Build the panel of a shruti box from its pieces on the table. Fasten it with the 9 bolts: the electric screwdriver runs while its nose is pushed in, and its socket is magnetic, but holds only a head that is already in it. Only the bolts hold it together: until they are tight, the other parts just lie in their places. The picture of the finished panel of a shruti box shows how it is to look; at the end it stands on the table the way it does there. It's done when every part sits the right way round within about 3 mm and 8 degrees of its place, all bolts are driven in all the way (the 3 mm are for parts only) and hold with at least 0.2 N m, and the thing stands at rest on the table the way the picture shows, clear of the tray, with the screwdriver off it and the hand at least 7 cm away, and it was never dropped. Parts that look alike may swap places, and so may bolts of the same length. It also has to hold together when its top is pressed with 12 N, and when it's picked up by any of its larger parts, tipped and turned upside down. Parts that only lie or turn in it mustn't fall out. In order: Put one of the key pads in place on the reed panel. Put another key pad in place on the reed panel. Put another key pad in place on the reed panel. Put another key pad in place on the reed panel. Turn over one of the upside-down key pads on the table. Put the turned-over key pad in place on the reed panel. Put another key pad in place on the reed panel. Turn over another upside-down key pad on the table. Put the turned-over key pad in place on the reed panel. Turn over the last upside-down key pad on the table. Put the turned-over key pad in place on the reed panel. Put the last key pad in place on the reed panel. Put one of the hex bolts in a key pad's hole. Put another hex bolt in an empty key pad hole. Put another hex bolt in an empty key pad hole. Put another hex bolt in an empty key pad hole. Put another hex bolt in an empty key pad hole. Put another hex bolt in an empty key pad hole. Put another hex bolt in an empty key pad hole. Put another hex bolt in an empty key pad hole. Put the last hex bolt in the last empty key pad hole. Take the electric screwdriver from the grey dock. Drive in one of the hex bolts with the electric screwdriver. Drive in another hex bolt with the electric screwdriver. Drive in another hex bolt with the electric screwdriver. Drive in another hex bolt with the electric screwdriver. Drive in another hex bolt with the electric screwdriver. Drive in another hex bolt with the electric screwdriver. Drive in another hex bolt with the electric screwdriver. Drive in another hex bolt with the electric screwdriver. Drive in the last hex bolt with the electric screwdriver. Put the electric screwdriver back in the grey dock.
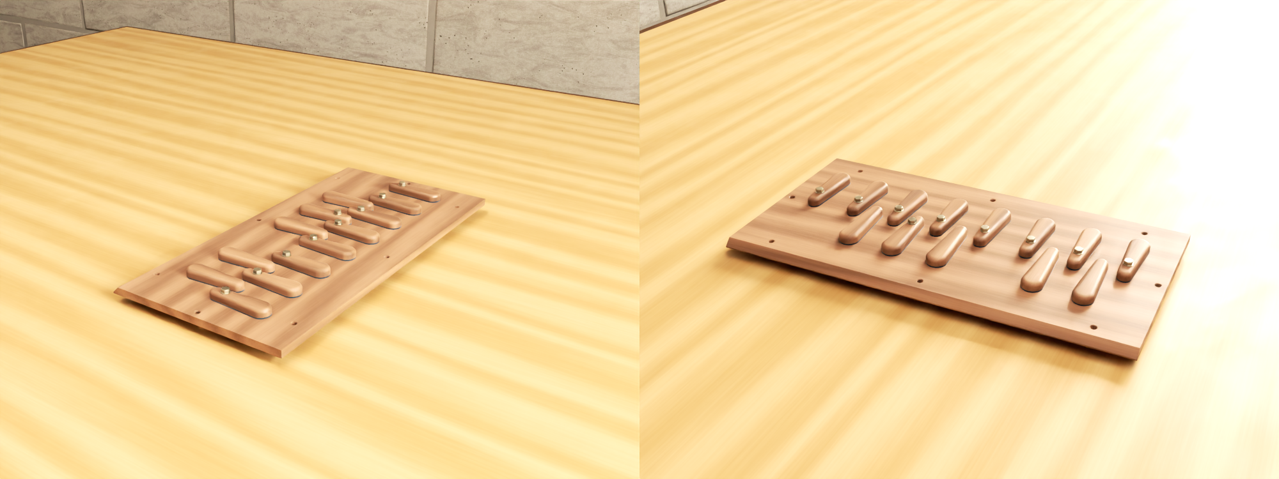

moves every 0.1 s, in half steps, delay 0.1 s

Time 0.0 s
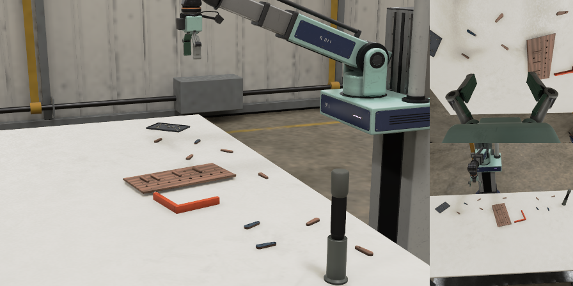C515 R480566777498600502531502405096e504520782

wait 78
R500490500
R500474500
R500458500
R500450500e500448500
R500454500
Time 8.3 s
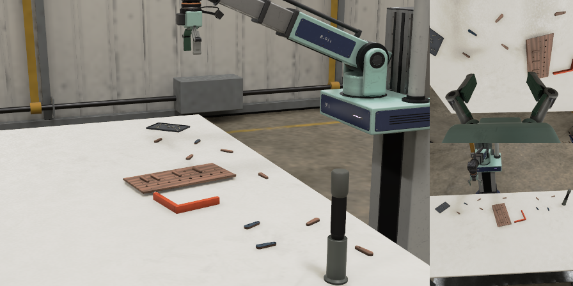C515 R480560777498600502531502405096e504515781

R500468500e502462501
hold
hold
hold
hold
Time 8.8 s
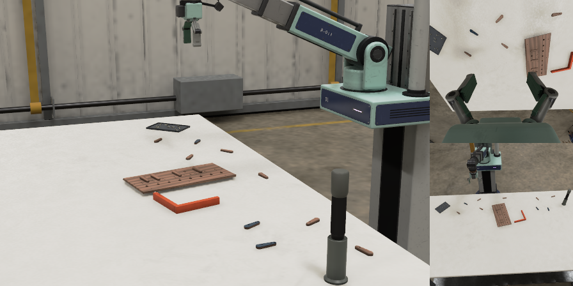C515 R480556777498600502531502405096e504511781

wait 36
B500503500
B500514500
B500530500
B500544500
B500552500
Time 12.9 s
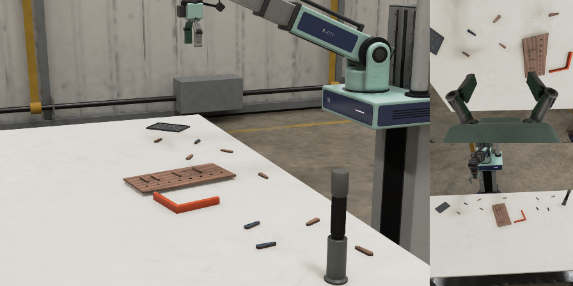C515 R483556769498600501531502405096e507510771

B500553500
B500548500
B500538500
B500524500
hold
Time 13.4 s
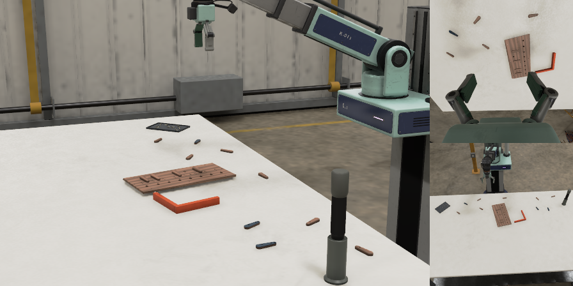C515 R491556744498600502531503405096e515510749

hold
hold
hold
hold
hold
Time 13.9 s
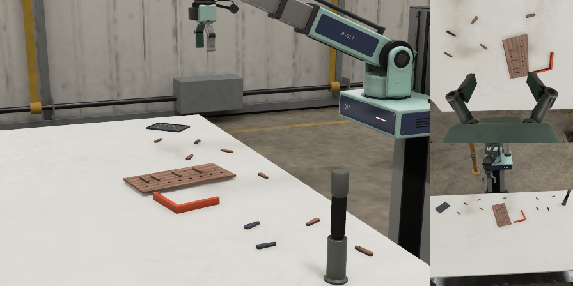C515 R491556744498600502531502405096e515510749

hold
hold
hold
hold
hold
hold
hold
hold
hold
hold
R500500500
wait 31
R499506502500498500460
R496518505500494500460
R493538512500486500460
R487564520500478500460
